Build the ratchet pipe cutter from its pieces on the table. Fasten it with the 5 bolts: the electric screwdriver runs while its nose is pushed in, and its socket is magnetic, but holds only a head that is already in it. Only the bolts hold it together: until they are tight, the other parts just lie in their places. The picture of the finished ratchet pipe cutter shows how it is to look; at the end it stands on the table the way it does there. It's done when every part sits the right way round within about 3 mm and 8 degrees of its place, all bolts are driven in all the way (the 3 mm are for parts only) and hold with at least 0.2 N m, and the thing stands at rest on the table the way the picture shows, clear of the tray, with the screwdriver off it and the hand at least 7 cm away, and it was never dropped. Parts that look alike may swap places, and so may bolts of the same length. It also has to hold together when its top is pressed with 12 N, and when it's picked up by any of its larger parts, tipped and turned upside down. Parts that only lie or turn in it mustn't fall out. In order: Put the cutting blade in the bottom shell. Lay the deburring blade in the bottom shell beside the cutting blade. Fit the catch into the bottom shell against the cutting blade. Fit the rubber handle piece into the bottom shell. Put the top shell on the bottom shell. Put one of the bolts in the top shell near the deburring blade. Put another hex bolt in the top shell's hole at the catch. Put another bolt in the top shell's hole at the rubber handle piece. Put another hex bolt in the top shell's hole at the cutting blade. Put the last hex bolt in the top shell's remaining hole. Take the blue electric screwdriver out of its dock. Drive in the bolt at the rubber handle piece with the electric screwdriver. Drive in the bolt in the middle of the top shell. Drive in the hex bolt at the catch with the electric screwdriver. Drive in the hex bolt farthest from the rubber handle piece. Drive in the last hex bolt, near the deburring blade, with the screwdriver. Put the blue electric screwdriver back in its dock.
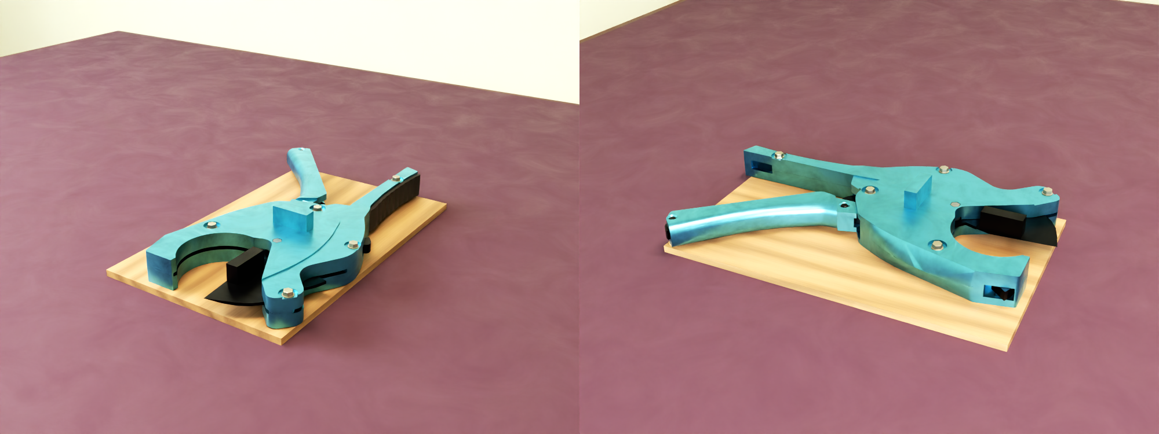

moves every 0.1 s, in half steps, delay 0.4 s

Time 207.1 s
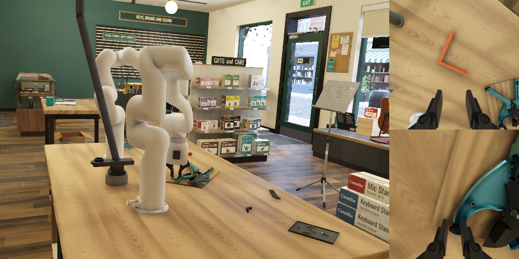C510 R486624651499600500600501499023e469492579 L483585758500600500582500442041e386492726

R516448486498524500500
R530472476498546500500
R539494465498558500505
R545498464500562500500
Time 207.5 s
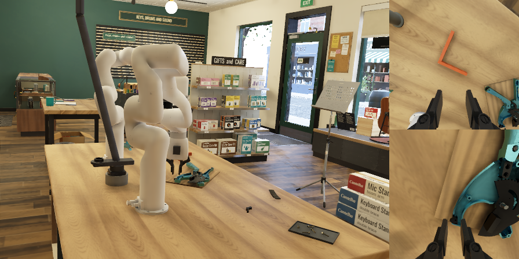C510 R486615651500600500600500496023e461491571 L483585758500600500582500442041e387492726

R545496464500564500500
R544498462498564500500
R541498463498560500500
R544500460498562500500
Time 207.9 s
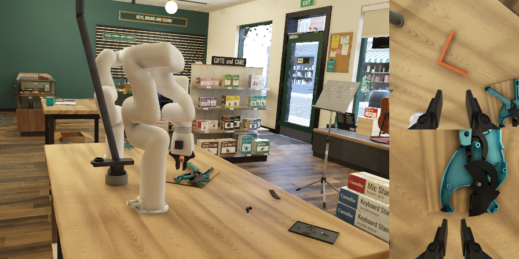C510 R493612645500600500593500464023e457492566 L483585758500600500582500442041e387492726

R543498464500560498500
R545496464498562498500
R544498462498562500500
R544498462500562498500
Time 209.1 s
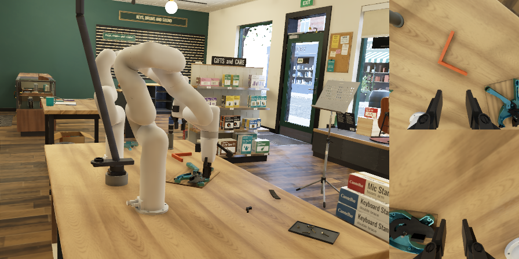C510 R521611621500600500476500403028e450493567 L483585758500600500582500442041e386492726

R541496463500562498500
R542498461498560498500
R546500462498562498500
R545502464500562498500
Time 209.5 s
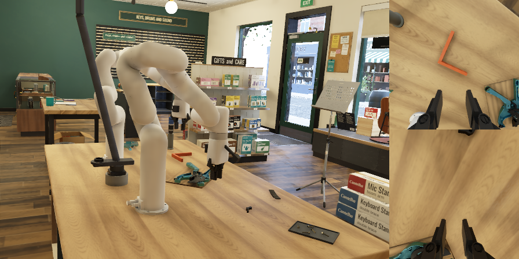C510 R532610611500600499430500429028e452493572 L483585758500600500582500442041e386492726

R543500464500562498500
R545498464498562498500
R545496464498562498500
R539498463500562498500
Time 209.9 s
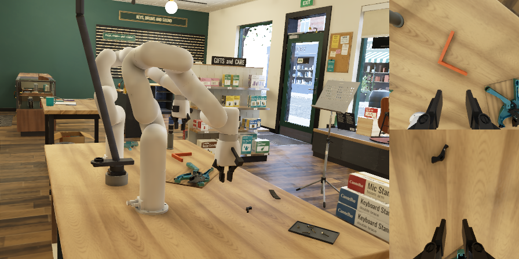C510 R542610603501600499405500468028e458492574 L483585758500600500582500442041e386492726

R542498461500562498500
R542498461500562498500
R542502461500562498500
R541506465500560498500
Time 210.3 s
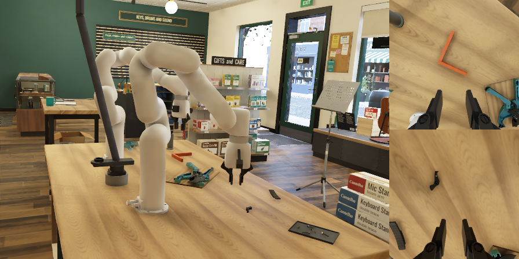C510 R551609595501600498401501515028e464491575 L483585758500600500582500442041e386492726

R536524471498550498500
R527552480498534498500
R512566488500520500500
R505556495
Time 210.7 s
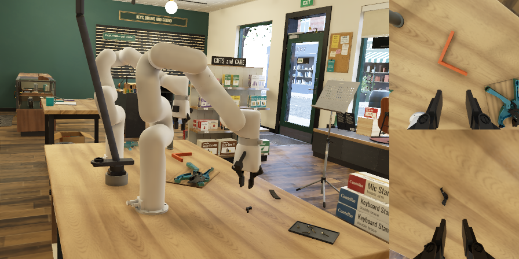C510 R561610587501600498419502559028e473491574 L483585758500600500582500442041e386492726

R502534500
R498518500
hold
hold
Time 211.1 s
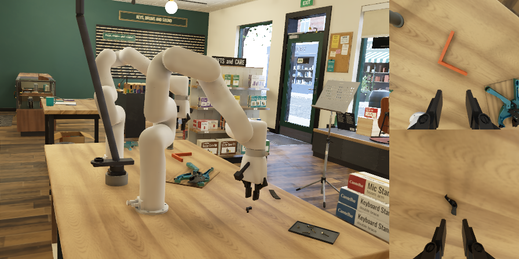C510 R565621583501600498431502572028e486493570 L483585758500600500582500442041e386492726

hold
hold
hold
hold
hold
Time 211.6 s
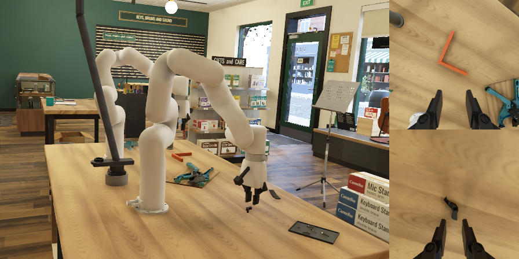C510 R564623583502600498430503572028e487493569 L483585758500600500582500442041e386492726

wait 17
R500500500500500500496
R500508502
R500516502500502500493
R500522500
R500522500500500502500
R500516500
hold
hold
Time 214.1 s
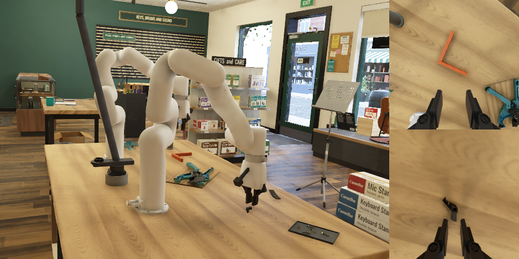C510 R564625583502600498431503572021e490494568 L483585758500600500582500442041e386492726

hold
hold
hold
hold
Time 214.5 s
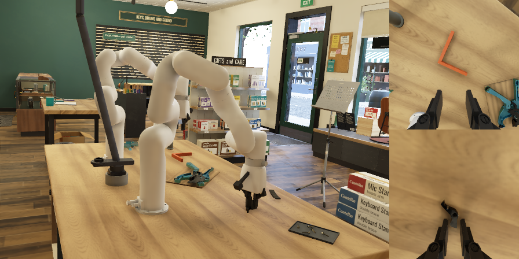C510 R565628583501600498431502572021e492495568 L483585758500600500582500442041e386492726

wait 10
R500500500500500500479
hold
hold
hold
hold
hold
hold
hold
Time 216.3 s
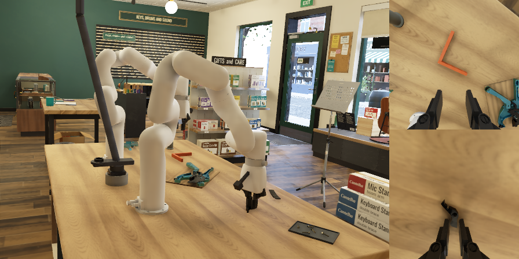C510 R565628583501600498431502572013e492495568 L483585758500600500582500442041e386492726

hold
hold
hold
hold
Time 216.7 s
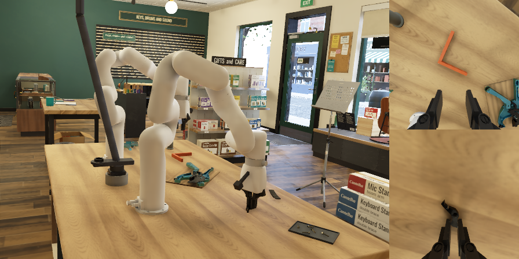C510 R565628583501600498431502572011e492495568 L483585758500600500582500442041e386492726

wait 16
R500488500
R502468500
R502442502
R499426506
R490432529
R476454559
R462476584500502502500
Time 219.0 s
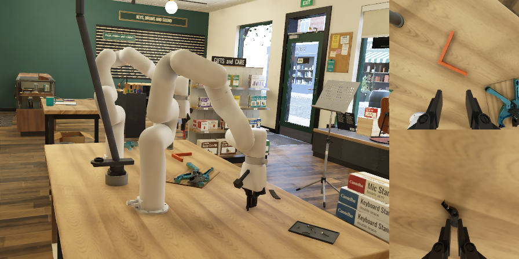C510 R565625583501600498431502572011e489494569 L483585758500600500582500442041e386492726

R459488591
R457496593
R459496593502502500500
R459498593
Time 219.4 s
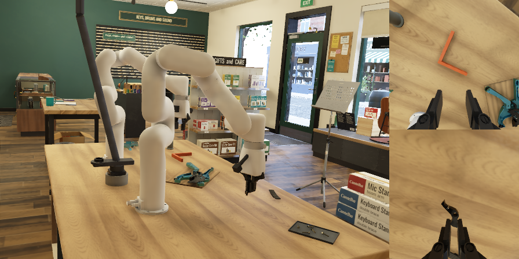C510 R562612590501600498431502572011e476491573 L483585758500600500582500442041e387492726

R459500593
R465502580
R476500557
R484498542502502500500
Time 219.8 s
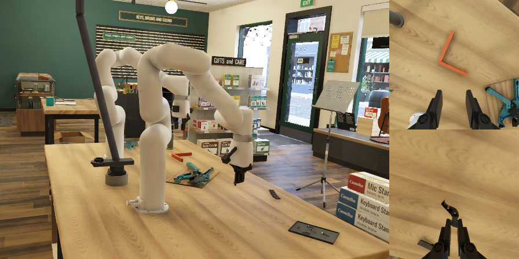C510 R552610613501600498433502574011e471491576 L483585758500600500582500442041e387492726

R485498538
R485496538e496502518
R484496544e483504532
R479500550e480506540
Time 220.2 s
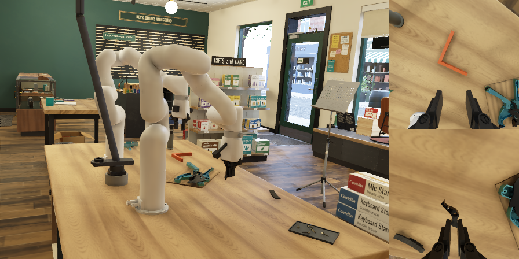C510 R545610628501600498433502574011e473491577 L483585758500600500582500442041e386492726

R475502551500500500500e482508540
R474500559e478510545
R469498577502502500500e470516556
R459498591e458524569
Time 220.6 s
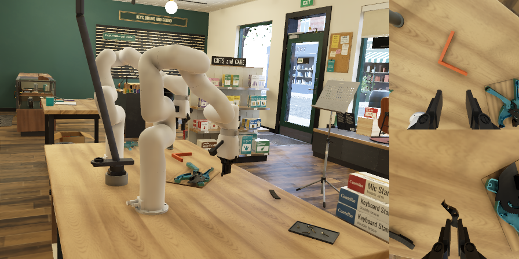C510 R542609637500600499433501575011e471492583 L483585758500600500582500442041e386492726

R455504593e447534577
R460514583502500502500e445542577
R471536561e453548574
R485554532500502500500e467546564
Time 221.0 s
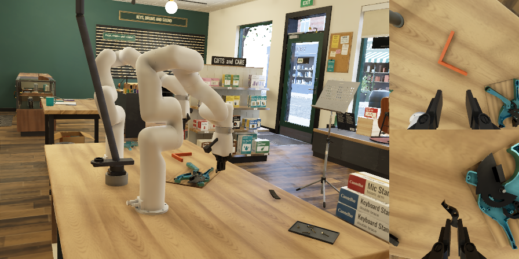C510 R535609652500600499434501575011e464496595 L483585758500600500582500442041e386492726

R494554513
R499540504
R504518499
R500506498
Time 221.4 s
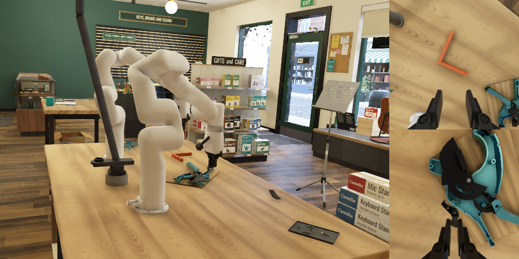C510 R528615667499600499434500575011e454506611 L483585758500600500582500442041e386492726

hold
hold
hold
hold
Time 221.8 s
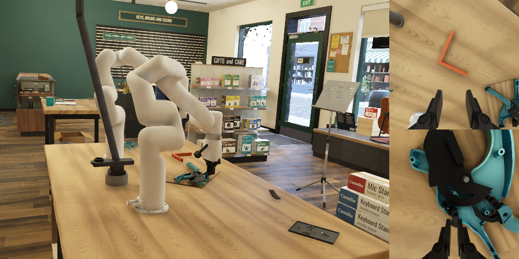C510 R527622668500600499435500576011e453508615 L483585758500600500582500442041e386492726

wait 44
R500500500500498500500
R500500502500496498500
R498502502501494496500
R498502502
R500502500500498500500
R500502502
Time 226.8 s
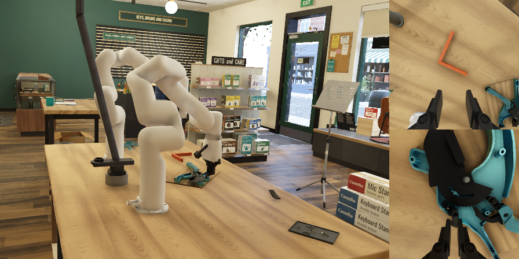C510 R527622668500600499434501575011e453508615 L483585758500600500582500442041e386492726

hold
hold
R500502500
hold
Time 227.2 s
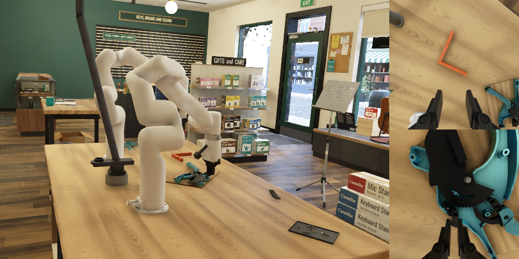C510 R527622669501600500432501574011e453508614 L483585758500600500582500442041e387492726

R500502500
R500502500
hold
R500502500
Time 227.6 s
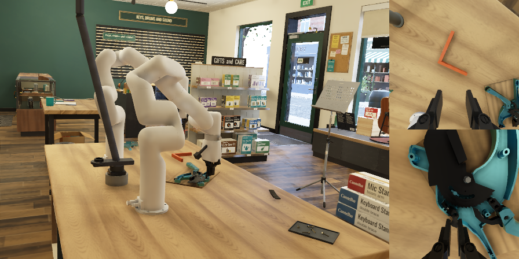C510 R527623669501600499432501573011e453509615 L483585758500600500582500442041e386492726

R502502498
R500502500
R500502500
R500502500
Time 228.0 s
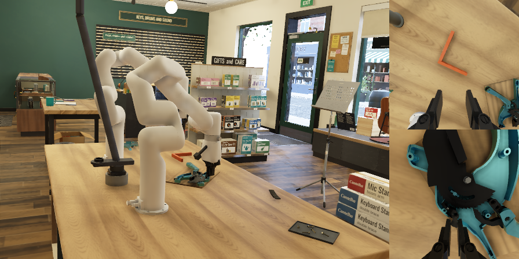C510 R527623669501600500432501573011e453509615 L483585758500600500582500442041e386492726

R500502500
R500502500
R500502500
hold
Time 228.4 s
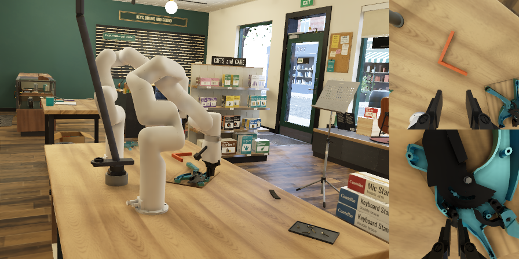C510 R527624669501600499432501573011e453509615 L483585758500600500582500442041e386492726

R500502500
hold
R500502500
hold
hold
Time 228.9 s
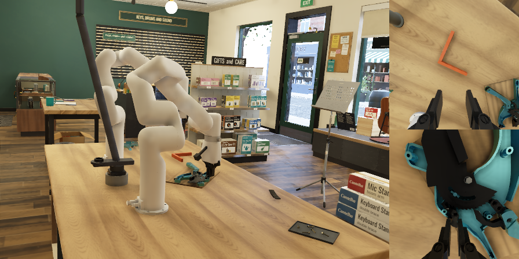C510 R527624669501600500432501573011e453509616 L483585758500600500582500442041e386492726

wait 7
Re487508506
hold
hold
hold
hold
hold
hold
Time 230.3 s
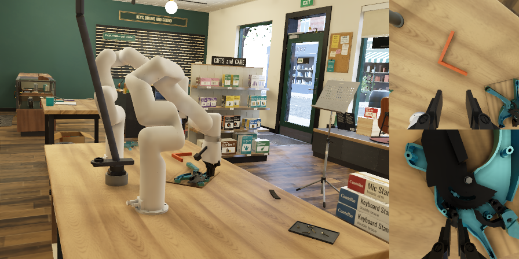C510 R527624669501600500432501574011e452510616 L483585758500600500582500442041e387492726

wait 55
R500502500500500500514
R500500500500500500503
R500500500500500500506
hold
R500498498
R500482500
R502462500
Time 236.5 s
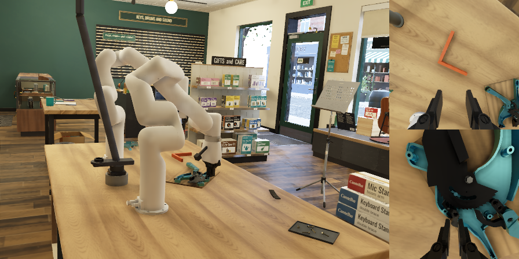C510 R527624669501600500432501574019e452510616 L483585758500600500582500442041e386492726

R508446499500498500500
R514444490500494500500
R534458472500486500504
R557480449498478500511e534480485
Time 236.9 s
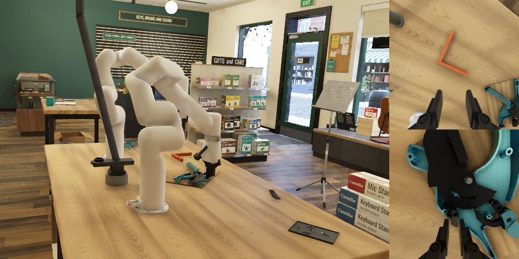C510 R527621669501600500432501573018e451509614 L483585758500600500582500442041e387492726

R571492437500474500500
R573494437500472502511
R571498437498472502500
R575498440500472500503
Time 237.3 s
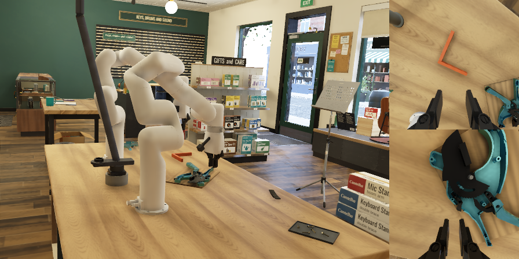C510 R533612664502600500427501568021e454504609 L483585758500600500582500442041e387492726

R577500440500472500500
R577498440500472500500e551498499
R575498438500472500500
R578498434500472498500
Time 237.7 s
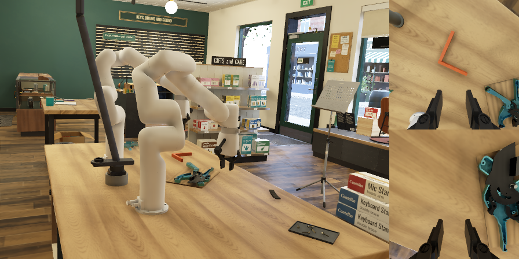C510 R549611651501600499414501551038e464502609 L483585758500600500582500442041e386492726

R573500439500472500500
R571500439500472500500e551508499
R575498440500472498500
R572500443500472500500
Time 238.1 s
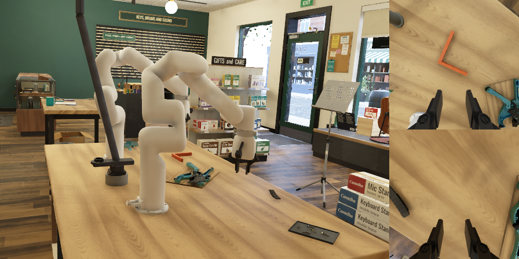C510 R566610637500600499405501531038e475503609 L483585758500600500582500442041e386492726

R572500445500472500500
R571504441500476500500
R552526459500482500500e551522499
R532552472500488500500
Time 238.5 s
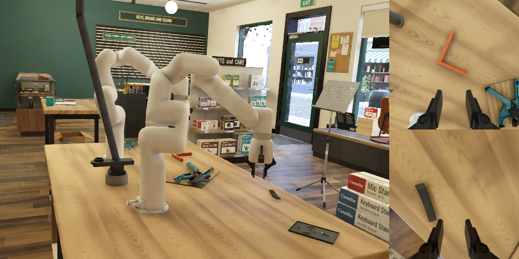C510 R580610625501600499401501513038e484505610 L483585758500600500582500442041e386492726

R514554488500494498500
R505544497
R502522500
hold
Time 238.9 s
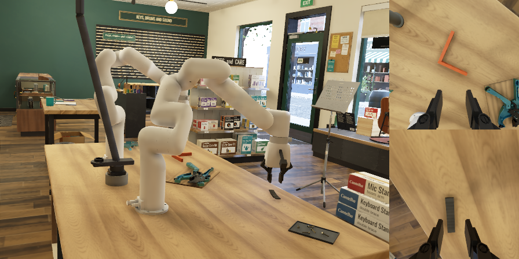C510 R594613614500600499400500494038e496510610 L483585758500600500582500442041e386492726

hold
R500500500
hold
hold
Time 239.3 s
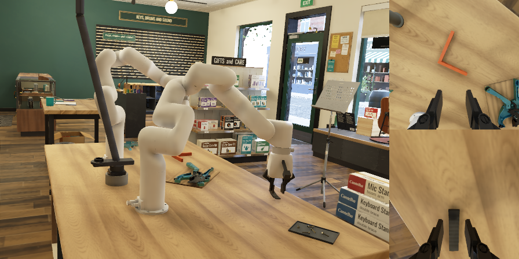C510 R596622613500600499400500492038e500514613 L483585758500600500582500442041e386492726

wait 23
R498502500500500500497
R498510500
R498522500500500500493
R498528500
R498524498
R500516500
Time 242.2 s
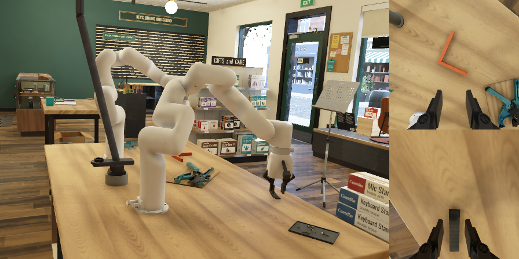C510 R595622613501600499400500492037e500514613 L483585758500600500582500442041e386492726

hold
hold
R500498498500500500484
hold
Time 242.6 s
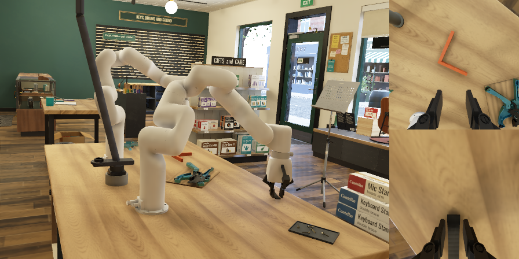C510 R595627612500600499400500492031e502517614 L483585758500600500582500442041e386492726

R500500500
hold
hold
hold
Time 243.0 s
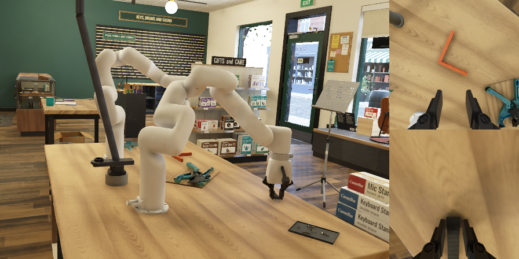C510 R595628612500600499400500492030e502517614 L483585758500600500582500442041e386492726

hold
R500500500500500500490
hold
hold
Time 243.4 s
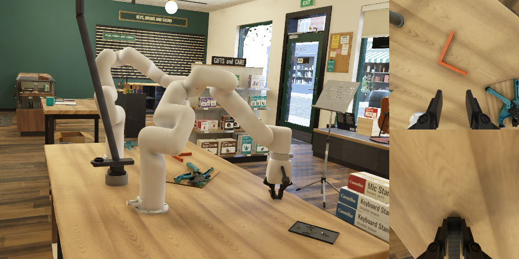C510 R595628612500600499400500492021e502517614 L483585758500600500582500442041e386492726

hold
hold
hold
hold
hold
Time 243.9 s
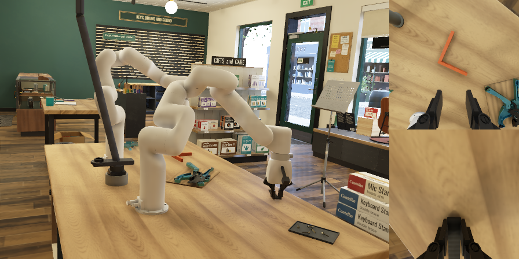C510 R595628612500600499400500492021e502517614 L483585758500600500582500442041e386492726

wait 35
R500498500 L500500498
R500482500 L506496485496500499500
R498460502e488480486 L515490468492500499503
R497436506500498500500 L526482447486500500503
R491426509501494504500 L532478430480502501489
R474430527509480511500 L538476418476502501500
R456444544516464518500e487466462 L543472411476502501486
R439460564521452521500 L545472407474502500500
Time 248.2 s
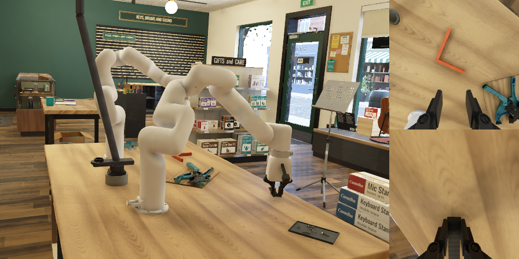C510 R595623613501600499400501492021e500514613 L485584755500600497582498442041e387492726

R433472574525448522500 L543472411474502500500
R431476577529446522500 L540472415474500500500
R429474575533448521500e505490478 L542468413474502500500
R432472571536450519500 L542468417474502500500
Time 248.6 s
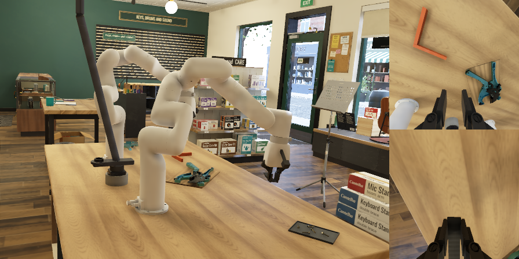C510 R589609618493600505403495477021e495507607 L493579737499598481581489442025e392491726

R432472571538450517500 L544466415474500500500
R429472575542450514500e504496488 L544470413474500500500
R427478573545452512500 L542476415474502500500
R427476575547454511500 L535496420480502499500
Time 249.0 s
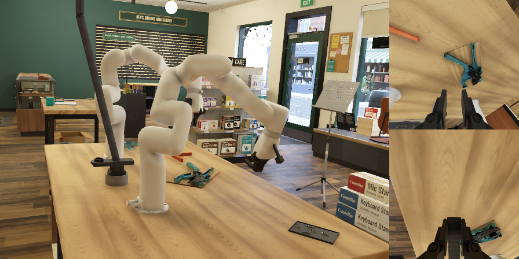C510 R574603634474595519421490440021e494504602 L502572718498593463580479444026e400491724

R430476571547458511500 L523520433486500498500
R432474569552460507500e500506512 L513532449
R431478573552462505500 L505534466
R427478579554464505500 L500524482
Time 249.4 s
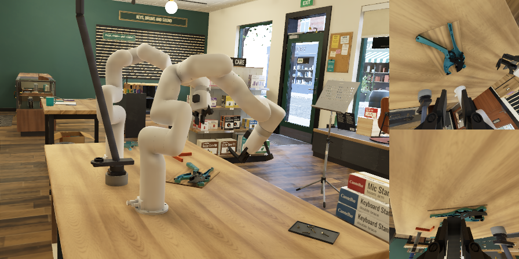C510 R557597652453581534453509412021e494503599 L513565697497583444580468449026e411492720

R429478575556468504500
R434478570556472502500e495512523
R438478568554476501500
R452482554542482502500
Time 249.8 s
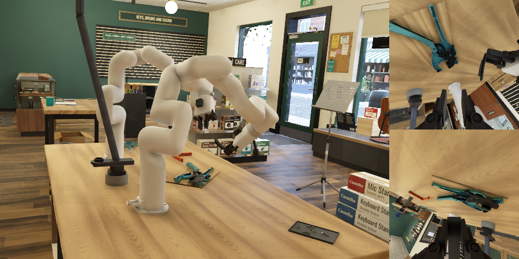C510 R541592667437564544480541411021e494504602 L515572687498581441579466450026e414492718

R468486538532488500500
R483492520518494500500
R495498507
R500500502
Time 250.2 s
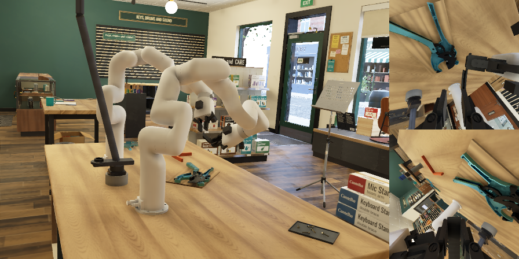C510 R528587682427544552496573432021e493506606 L515572687498581441580465450026e414492719

hold
hold
hold
hold
